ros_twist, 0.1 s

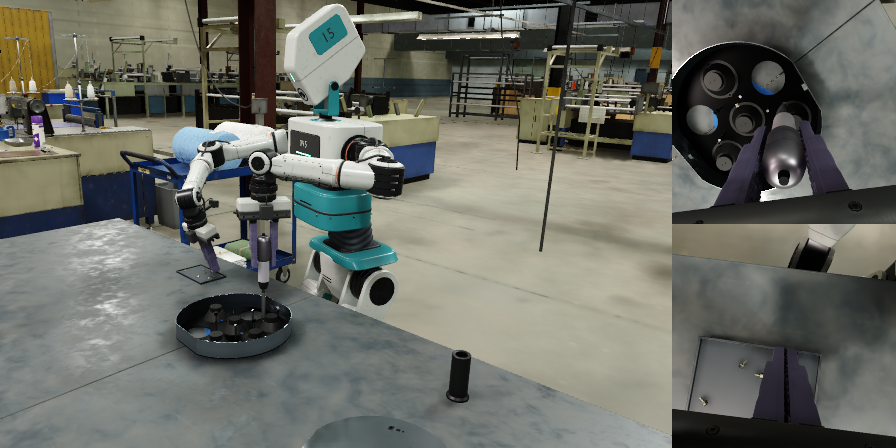R 415 -107 786, -32 -9 -94, -27 96 0, 2. L 416 307 939, 1 0 -100, -98 20 -1, 36. Base. Camera 931 1531 1409, -49 -83 -27, -86 50 3

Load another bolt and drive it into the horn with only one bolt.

right_twist: {linear: {x: 0.008, y: 0.047, z: 0.055}, angular: {x: 0.13, y: -0.34, z: 0.75}}
right_gripper: {position: 0.000}
left_twist: {linear: {x: -0.001, y: -0.043, z: 0.129}, angular: {x: 0.00, y: 0.00, z: 0.00}}
left_gripper: {position: 0.000}
cmd_vel: {linear: {x: 0.000, y: 0.000}, angular: {z: 0.00}}
